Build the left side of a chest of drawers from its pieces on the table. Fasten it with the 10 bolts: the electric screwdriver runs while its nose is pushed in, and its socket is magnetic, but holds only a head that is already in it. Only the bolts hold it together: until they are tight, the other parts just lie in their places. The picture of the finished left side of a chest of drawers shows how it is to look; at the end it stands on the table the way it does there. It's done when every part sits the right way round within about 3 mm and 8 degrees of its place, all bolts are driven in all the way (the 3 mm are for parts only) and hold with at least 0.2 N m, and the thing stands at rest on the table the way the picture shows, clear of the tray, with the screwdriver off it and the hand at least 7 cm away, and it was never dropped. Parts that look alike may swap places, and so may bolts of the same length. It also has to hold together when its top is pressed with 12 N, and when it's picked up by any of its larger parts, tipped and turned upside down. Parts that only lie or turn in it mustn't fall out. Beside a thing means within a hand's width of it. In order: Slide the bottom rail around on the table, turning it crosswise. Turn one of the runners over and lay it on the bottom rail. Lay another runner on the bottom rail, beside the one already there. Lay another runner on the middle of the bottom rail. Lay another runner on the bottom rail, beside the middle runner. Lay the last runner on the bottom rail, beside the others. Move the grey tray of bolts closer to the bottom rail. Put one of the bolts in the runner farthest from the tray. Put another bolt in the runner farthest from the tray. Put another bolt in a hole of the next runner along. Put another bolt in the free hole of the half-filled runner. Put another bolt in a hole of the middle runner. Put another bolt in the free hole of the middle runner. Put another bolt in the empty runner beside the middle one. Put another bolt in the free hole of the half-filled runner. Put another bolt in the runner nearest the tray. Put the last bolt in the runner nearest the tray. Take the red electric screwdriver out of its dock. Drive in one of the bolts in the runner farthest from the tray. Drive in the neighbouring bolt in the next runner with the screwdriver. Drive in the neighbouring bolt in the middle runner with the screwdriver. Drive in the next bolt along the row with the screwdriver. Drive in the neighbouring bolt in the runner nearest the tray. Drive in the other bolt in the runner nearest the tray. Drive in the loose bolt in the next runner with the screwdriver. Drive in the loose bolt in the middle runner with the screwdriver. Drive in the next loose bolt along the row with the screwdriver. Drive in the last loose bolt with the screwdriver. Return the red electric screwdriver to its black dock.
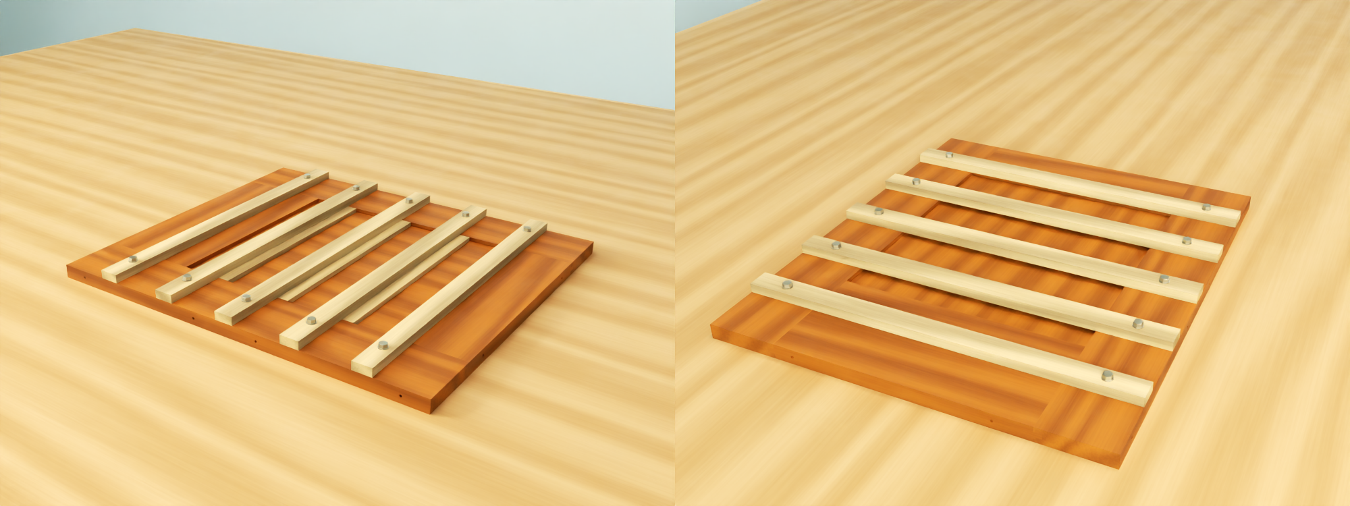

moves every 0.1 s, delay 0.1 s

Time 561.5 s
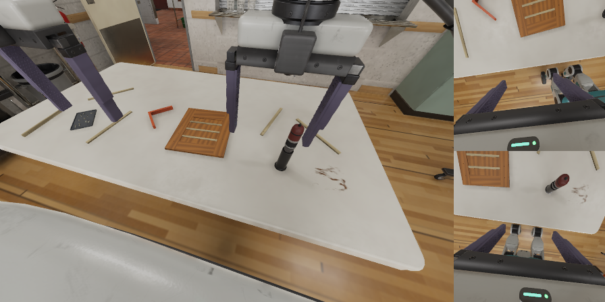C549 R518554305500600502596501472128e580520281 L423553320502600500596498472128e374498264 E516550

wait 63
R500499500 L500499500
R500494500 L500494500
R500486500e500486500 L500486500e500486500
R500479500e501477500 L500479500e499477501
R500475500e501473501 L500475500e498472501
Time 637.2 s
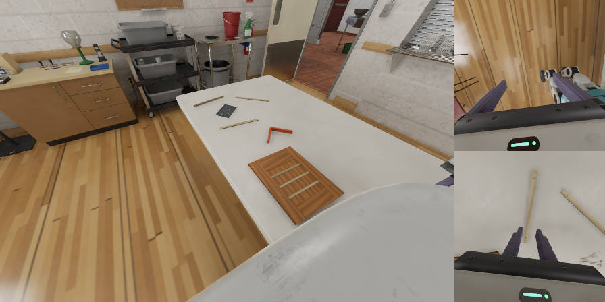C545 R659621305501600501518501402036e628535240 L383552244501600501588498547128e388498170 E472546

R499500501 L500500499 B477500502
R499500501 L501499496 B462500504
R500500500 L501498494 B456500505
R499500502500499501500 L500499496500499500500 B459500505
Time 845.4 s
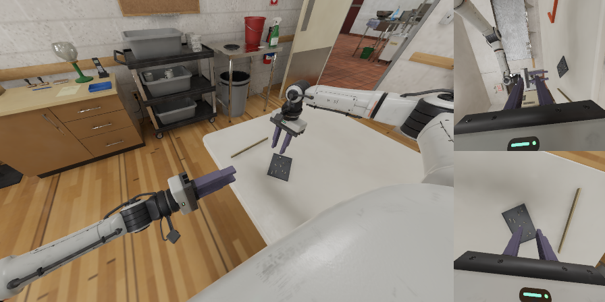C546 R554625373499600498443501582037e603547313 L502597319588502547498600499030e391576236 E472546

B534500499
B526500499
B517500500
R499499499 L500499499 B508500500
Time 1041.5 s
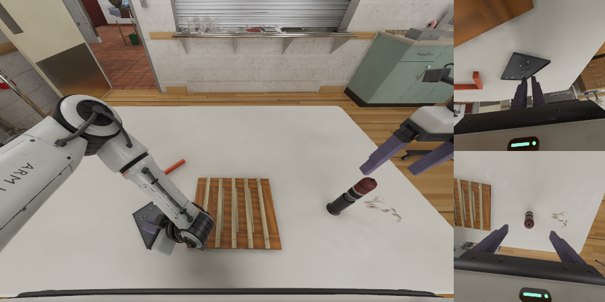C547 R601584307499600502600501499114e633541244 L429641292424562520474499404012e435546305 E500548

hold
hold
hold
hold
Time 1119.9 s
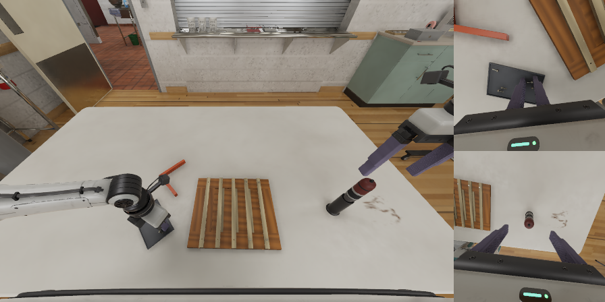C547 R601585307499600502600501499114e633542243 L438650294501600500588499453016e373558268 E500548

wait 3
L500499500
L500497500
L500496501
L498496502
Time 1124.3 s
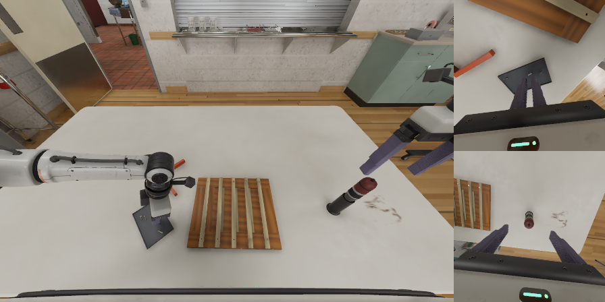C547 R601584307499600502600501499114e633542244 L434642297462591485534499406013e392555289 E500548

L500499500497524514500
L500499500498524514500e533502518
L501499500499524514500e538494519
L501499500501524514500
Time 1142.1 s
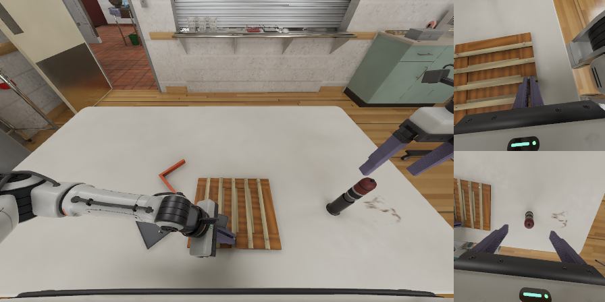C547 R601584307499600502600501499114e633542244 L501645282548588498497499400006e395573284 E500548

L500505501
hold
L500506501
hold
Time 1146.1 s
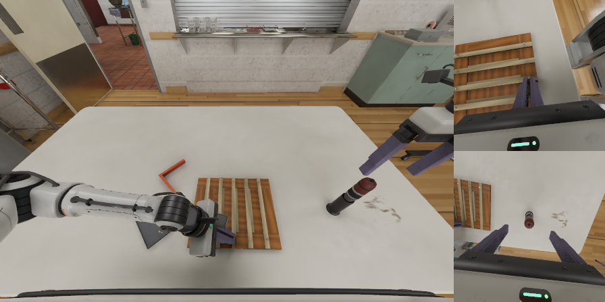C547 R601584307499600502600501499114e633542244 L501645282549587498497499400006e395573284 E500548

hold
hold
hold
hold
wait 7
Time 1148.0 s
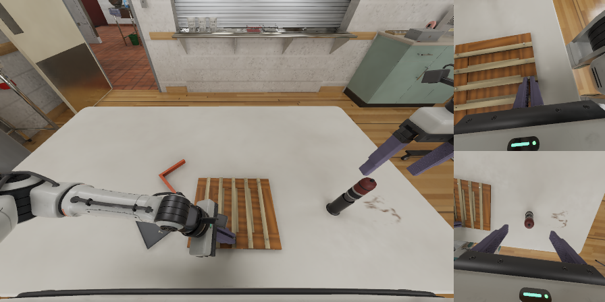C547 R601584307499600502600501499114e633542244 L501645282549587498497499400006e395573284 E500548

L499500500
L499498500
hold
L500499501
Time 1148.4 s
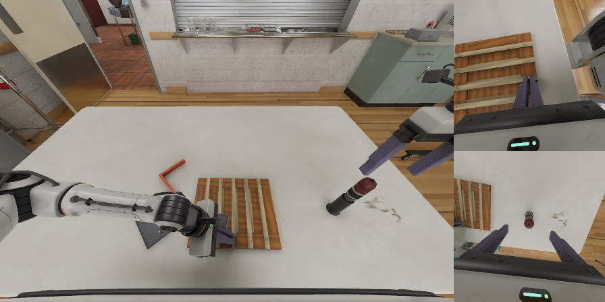C547 R601584307499600502600501499114e633542244 L500644282548588498497499400006e395572284 E500548

hold
L499501500
L499502500
L500503500
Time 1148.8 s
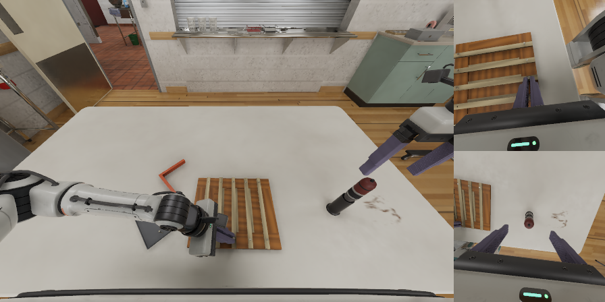C547 R601584307499600502600501499114e633542244 L500644282548588498497499400006e394572284 E500548

L500503500
L500503500
L500502500
L500502500
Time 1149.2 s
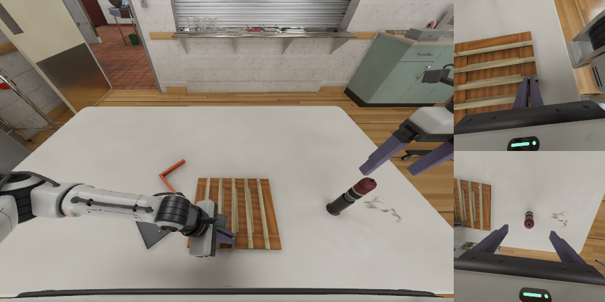C547 R601584307499600502600501499114e633542244 L500645282548588498497499400006e395573284 E500548

hold
hold
hold
hold
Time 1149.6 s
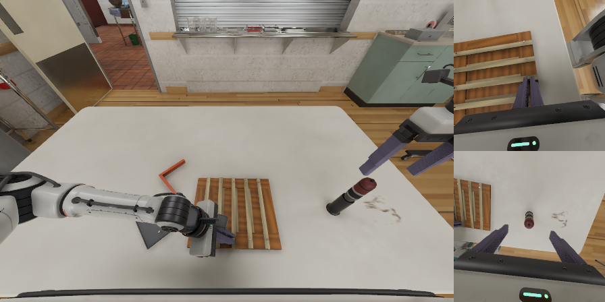C547 R601584307499600502600501499114e633542244 L500646282548588498497499400006e395573284 E500548

hold
hold
hold
hold
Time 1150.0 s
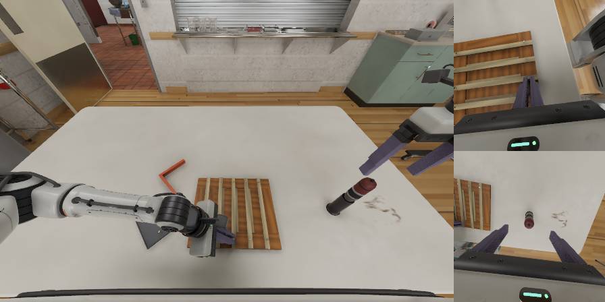C547 R601584307499600502600501499114e633542244 L500646282548588498497499400006e395573284 E500548

hold
hold
hold
hold
hold
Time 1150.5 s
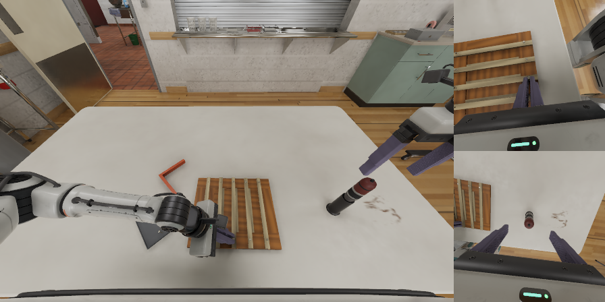C547 R601584307499600502600501499114e633542244 L500646282548588498497499400006e395573284 E500548

hold
hold
hold
hold
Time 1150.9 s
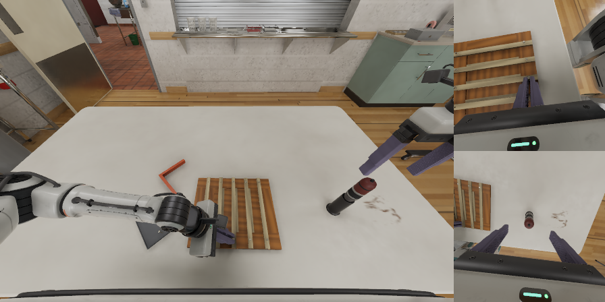C547 R601584307499600502600501499114e633542244 L500646282548588498497499400006e395573284 E500548

hold
hold
hold
hold
hold
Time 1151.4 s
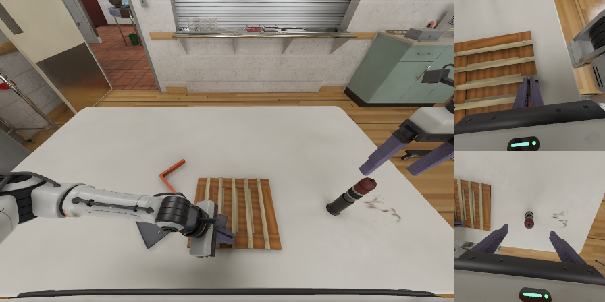C547 R601584307499600502600501499114e633542244 L500646282548588498497499400006e395573284 E500548

hold
hold
hold
hold
hold
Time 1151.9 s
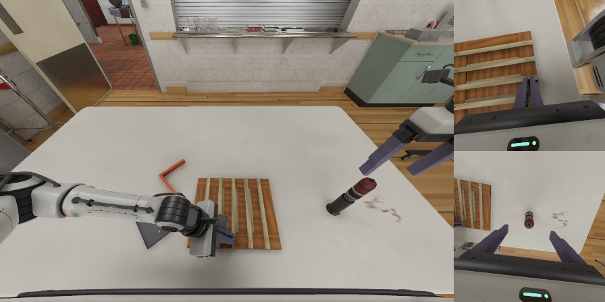C547 R601584307499600502600501499114e633542244 L500646282548588498497499400006e395573284 E500548

hold
hold
hold
hold
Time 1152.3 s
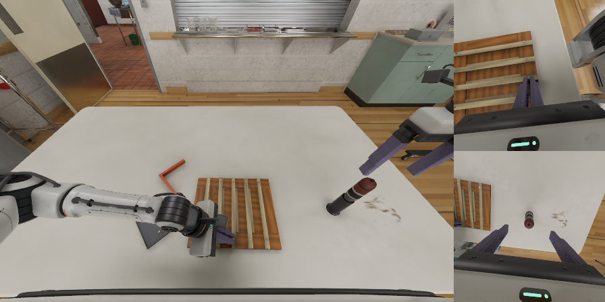C547 R601584307499600502600501499114e633542244 L500646282548588498497499400006e395573284 E500548

hold
hold
hold
hold
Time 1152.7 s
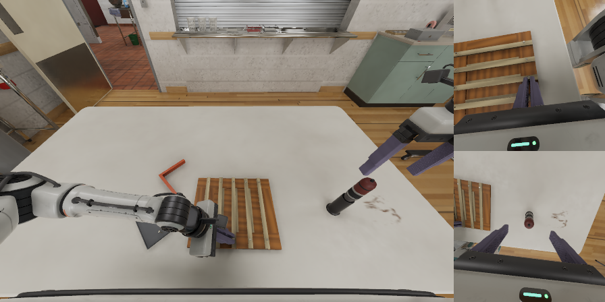C547 R601584307499600502600501499114e633542244 L500646282548588498497499400006e395573284 E500548

hold
hold
hold
hold
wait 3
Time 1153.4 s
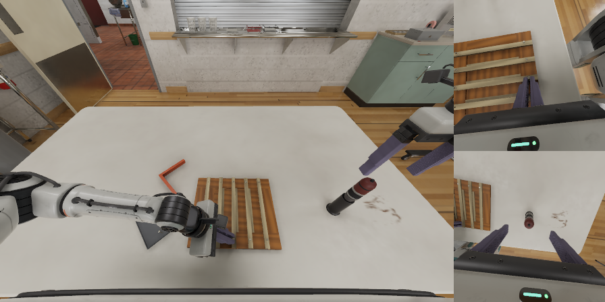C547 R601584307499600502600501499114e633542244 L500646282548588498497499400006e395573284 E500548

hold
hold
hold
hold
hold
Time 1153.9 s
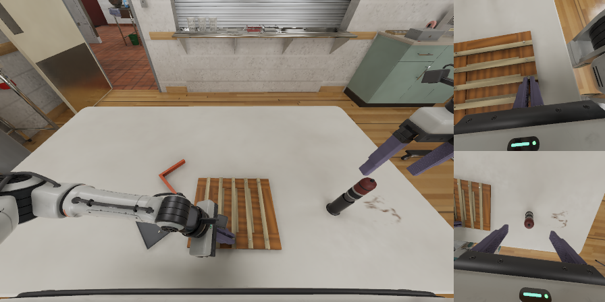C547 R601584307499600502600501499114e633542244 L500646282548588498497499400006e395573284 E500548

hold
hold
L500501500
L500502500500500500514
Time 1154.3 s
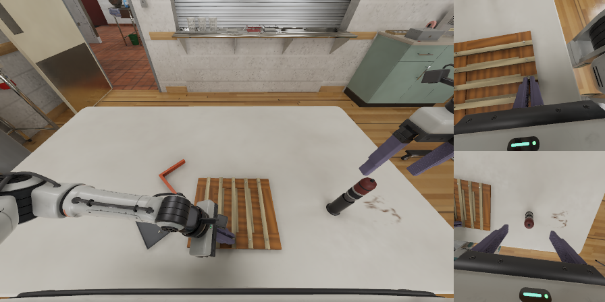C547 R601584307499600502600501499114e633542244 L500646282548588498497499400006e395573283 E500548

L500501500500500500506
hold
hold
hold
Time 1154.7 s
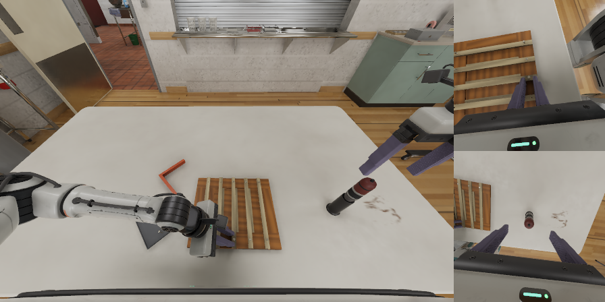C547 R601584307499600502600501499114e633542244 L500646282548588498497499400020e395573283 E500548

hold
hold
L500496500
L500492499
L497488500500497501500
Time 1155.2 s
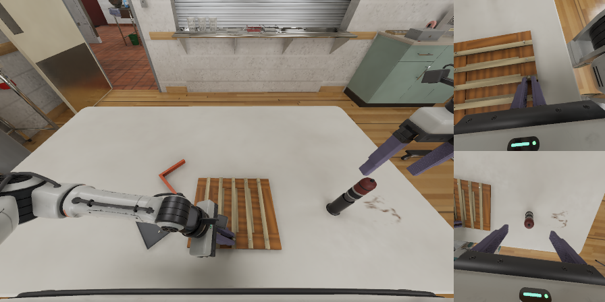C547 R601584307499600502600501499114e633542244 L500645282548588498497499400012e395573284 E500548

L494487501500493503500
L490488500499488506500
L486491500498483509500
L484494500498480510500
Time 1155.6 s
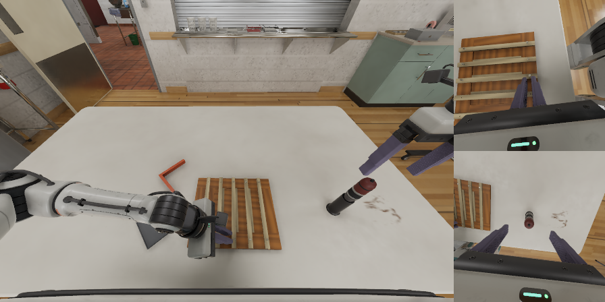C547 R601584307499600502600501499114e633542244 L498640282544590502508499400012e394572284 E500548

L484495500497479511500
L483496500496478511500
L482496499496477511500
L483497499495477510500e513501508
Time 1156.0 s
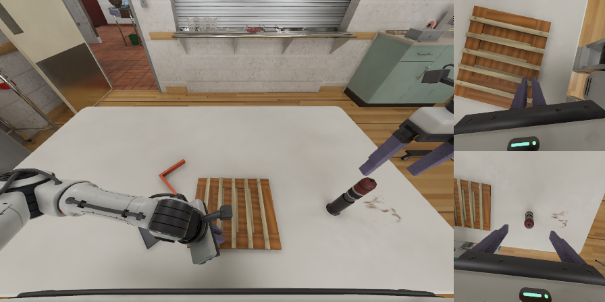C547 R601584307499600502600501499114e633542244 L489637282525596510543498410012e400574287 E500548

L483497499494478510500
L483497501492478509500
L483497500491477509500
L483497500491477508500
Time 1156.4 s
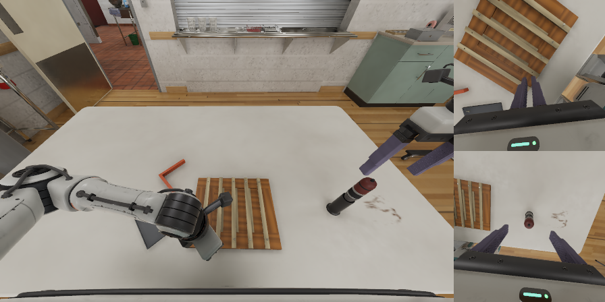C547 R601584307499600502600501499114e633542244 L482636282508600505571497430012e403574289 E500548

L483497500491477507500
L483499501490478506500
L484500501490479505500
L484500501490478504500
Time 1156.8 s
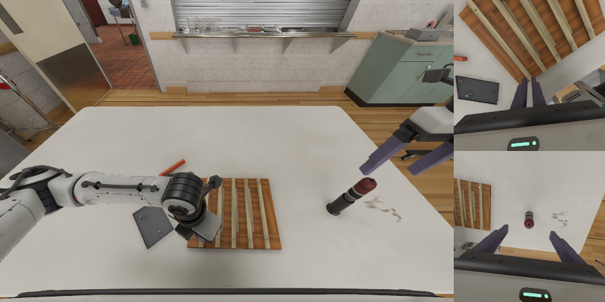C547 R601584307499600502600501499114e633542244 L475635282499600493589498455012e402574288 E500548

L484500501489477504500
L484500501489478503500
L485500502489479501500
L485501502489478500500
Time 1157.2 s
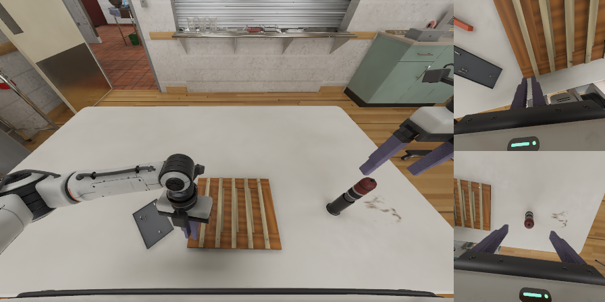C547 R601584307499600502600501499114e633542244 L468635282499597477599498487012e397575284 E500548

L484502502489477500500
L483503502488477498500
L483503503489477497500
L484503504490478497500e478493480
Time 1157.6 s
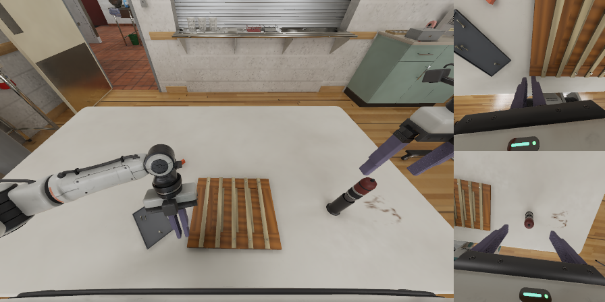C547 R601584307499600502600501499114e633542244 L461635283511592461598498522012e388574277 E500548

L484503504490479496500
L483504503490478494500
L483505502490477494500
L483504503491478493500
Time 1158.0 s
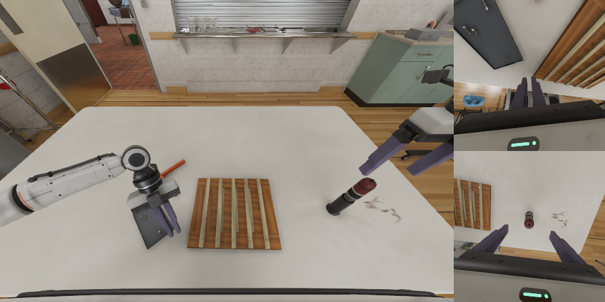C547 R601584307499600502600501499114e633542244 L453638284534582454582498557012e376571264 E500548

L483504503493479493500
L483505503493478492500
L482505503493477491500
L483505503494479491500
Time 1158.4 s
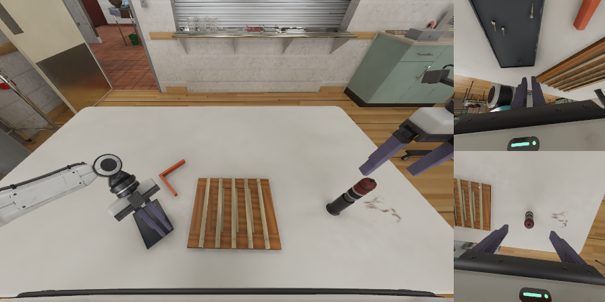C547 R601584307499600502600501499114e633542244 L446639285555573459562498579012e370569255 E500548

L485504503496482492500
L489503502497487494500
L493502501498492496500
L497501501499496498500
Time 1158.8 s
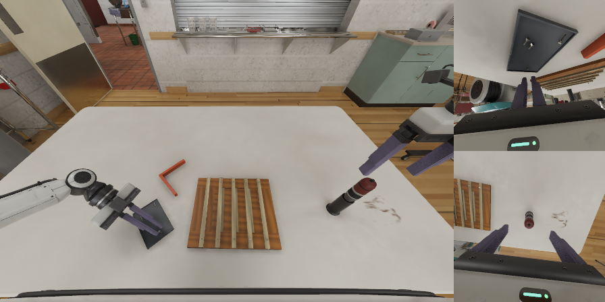C547 R601584307499600502600501499114e633542244 L440641287572563472538498593012e366565245 E500548

hold
hold
hold
hold
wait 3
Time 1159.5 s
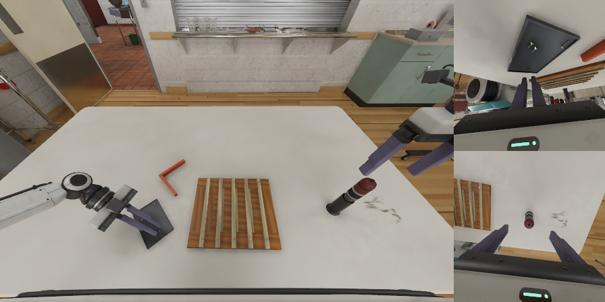C547 R601584307499600502600501499114e633542244 L439641287574561474535498594012e365565244 E500548

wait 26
L500502500
L500505500
L500509500
L500512501
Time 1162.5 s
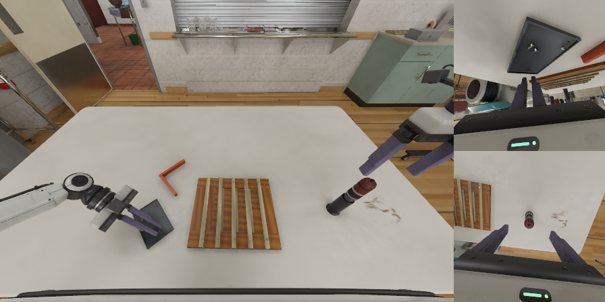C547 R601584307499600502600501499114e633542244 L439643287574561474535498594012e365566245 E500548

L500511501
L500508500
L499506500
L499504500
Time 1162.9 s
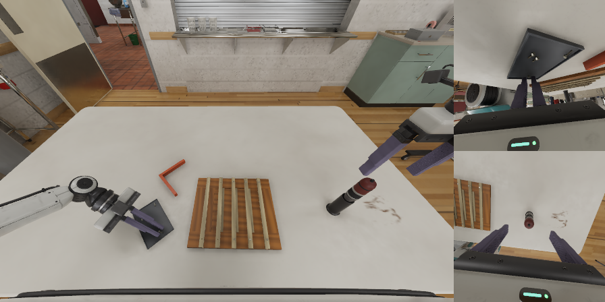C547 R601584307499600502600501499114e633542244 L439647287575561474535498594012e367568246 E500548

L500502500
hold
L500501500
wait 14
L500501500500500501488
hold
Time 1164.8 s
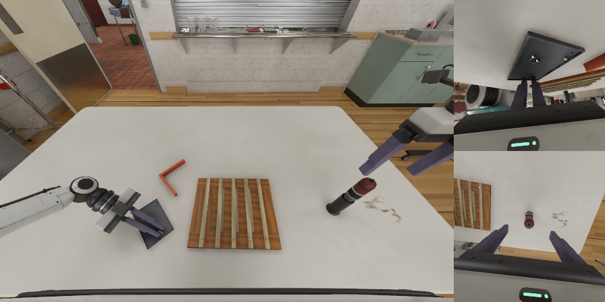C547 R601584307499600502600501499114e633542244 L439648287575561473535498594012e367569246 E500548

hold
hold
hold
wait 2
L500497500
